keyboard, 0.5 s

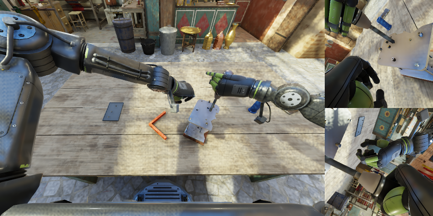R 215 294 389, -16 29 94, -98 2 -17, 0, tips 15 43 122, 21 49 125, 4 44 121, -12 47 122, -27 89 109. L 96 403 377, 3 96 27, -95 12 -30, 4, tips 17 -33 107, 18 -61 108, 7 -43 74, -10 -40 66, -21 -39 60. Base. Head 0 50. Camera 580, 0 77 64, 100 0 0

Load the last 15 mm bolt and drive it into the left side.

R> f2
